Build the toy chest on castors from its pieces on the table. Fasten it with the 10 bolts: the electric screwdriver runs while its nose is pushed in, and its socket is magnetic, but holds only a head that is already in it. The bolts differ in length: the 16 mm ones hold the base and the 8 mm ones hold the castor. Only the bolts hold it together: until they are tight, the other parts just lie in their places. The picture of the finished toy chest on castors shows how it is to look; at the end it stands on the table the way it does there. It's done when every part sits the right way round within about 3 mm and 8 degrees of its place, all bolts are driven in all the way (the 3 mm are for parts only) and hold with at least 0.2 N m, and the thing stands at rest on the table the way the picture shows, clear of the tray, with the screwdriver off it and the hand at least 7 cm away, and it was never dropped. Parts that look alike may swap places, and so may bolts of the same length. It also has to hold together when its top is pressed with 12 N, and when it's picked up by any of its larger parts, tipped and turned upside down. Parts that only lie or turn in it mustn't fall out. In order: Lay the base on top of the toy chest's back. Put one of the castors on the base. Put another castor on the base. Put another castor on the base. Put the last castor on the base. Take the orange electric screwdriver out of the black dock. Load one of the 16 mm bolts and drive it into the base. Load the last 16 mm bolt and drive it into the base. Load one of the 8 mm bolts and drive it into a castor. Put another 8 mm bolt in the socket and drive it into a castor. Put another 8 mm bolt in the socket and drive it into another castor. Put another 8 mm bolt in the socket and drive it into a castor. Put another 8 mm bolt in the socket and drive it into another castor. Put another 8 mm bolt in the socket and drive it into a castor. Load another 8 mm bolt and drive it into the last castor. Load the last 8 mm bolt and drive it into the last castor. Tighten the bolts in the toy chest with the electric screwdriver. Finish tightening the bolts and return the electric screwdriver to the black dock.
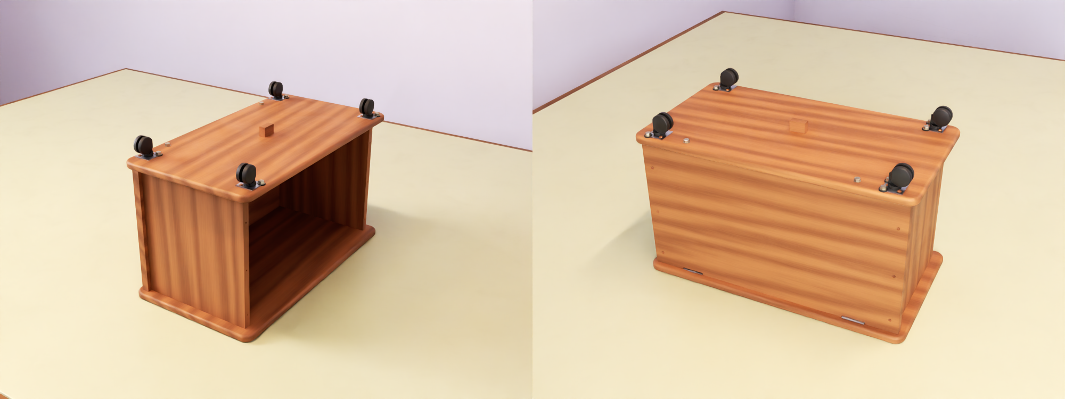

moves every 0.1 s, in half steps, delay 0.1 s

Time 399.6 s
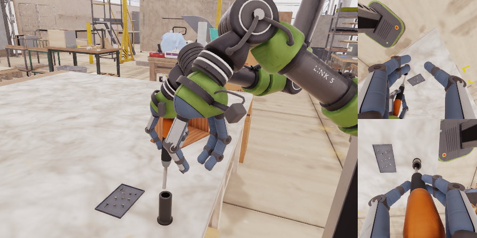C522 R496583404501600502594499467020t500481644i512517645m488518645e584539444 L510560346499600502412500452026t500522645i512479646m488479647e604542346

R502504500
R504516501
R504530503
R504542503
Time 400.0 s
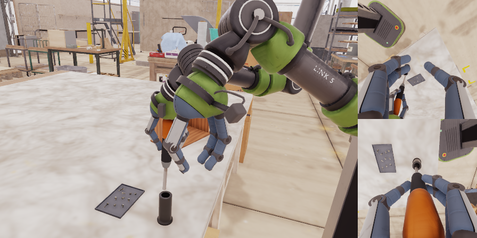C522 R496584404501600502594499467020t500481644i512517645m488518645e584539444 L510560346499600502412500452026t500522645i512479646m488479647e604542346

R503550505
R503560505
R503570505
R504572503
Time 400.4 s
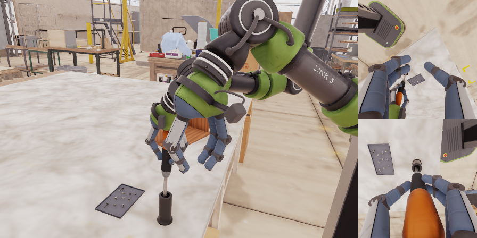C522 R496593405502600502595499467020t500481644i512517645m488518645e585540444 L510560346499600502412500452026t500522645i512479646m488479647e604542346

R504568501i500489496
R504554501
R504538501
R504520503
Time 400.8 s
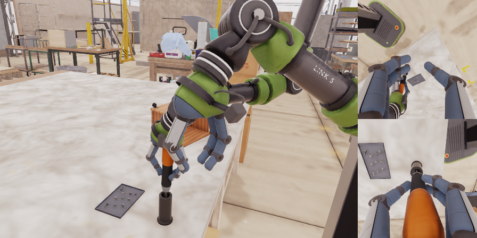C522 R496605405502600502594499467020t500481644i512517645m488518645e585540444 L510560346499600502412500452026t500522645i512479646m488479647e604542346

hold
hold
hold
hold
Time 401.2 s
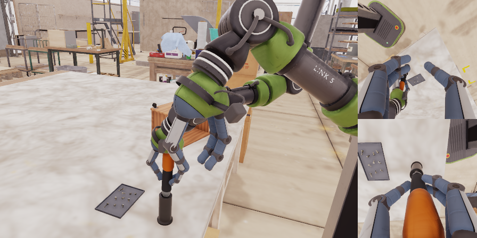C522 R496608405501600502595499467020t500481644i512517645m488518645e585540444 L510560346499600502412500452026t500522645i512479646m488479647e604542346

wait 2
R502500500
R500506500
R500512500
R500518500
R500520502t500515494
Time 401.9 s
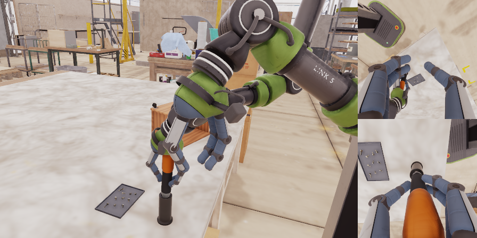C522 R496610405501600502594499467020t500481644i512517645m488518645e584539444 L510560346499600502412500452026t500522645i512479646m488479647e604542346

R502520500
R504518501
R504514501
R502508502t500517493m500488496
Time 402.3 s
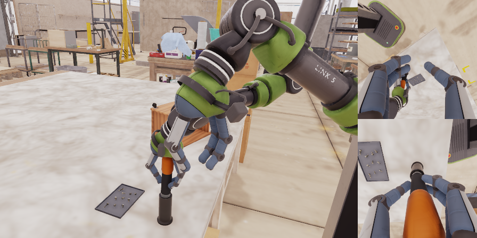C522 R496611405501600502595500467019t500481643i512517644m488518645e583539443 L510560346498600502412500452026t500522645i512479646m488479647e604542346

R502506502
hold
R504506501m500487496
hold
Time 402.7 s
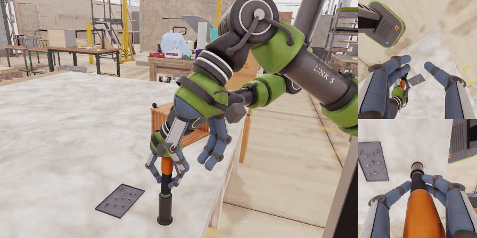C522 R496611405501600502595499467020t500481643i512517644m488519645e583539443 L510560346499600502412500452026t500522645i512479646m488479647e604542346

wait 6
Rt500516494
hold
Rt500515494i500489497
R504508501t500507498i500495499m500494499
Rt500499500i500500501m500500501
R504506501t500498500i500501500m500501500
Ri500502500m500502500
hold
hold
hold
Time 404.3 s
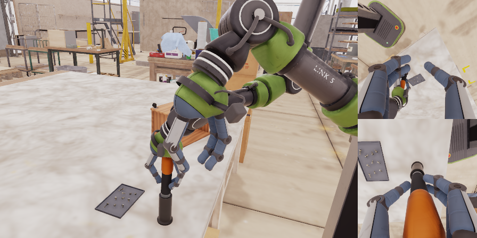C522 R496611405501600502595500467025t500479643i512520645m488522645e583539443 L510560346499600502412500452026t500522645i512479646m488479647e604542346

hold
R504506501498500500500
R504506499496500501500i500499499
R502506498493502503500
R503506496491502502500t500498501i500503501m500502501
Rt500496502i500504502m500498501
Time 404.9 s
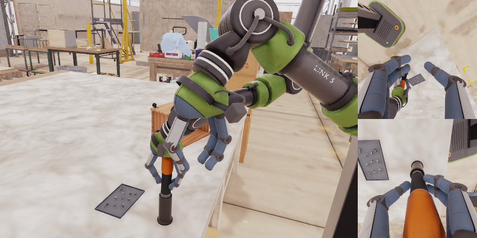C522 R496611404500600500594500467025t500479643i512520645m488522645e584539444 L510560346498600502412500452026t500522645i512479646m488479647e604542346

R504506499496500501500m500497501
hold
Rm500496500
R504506503t500499500m500495500
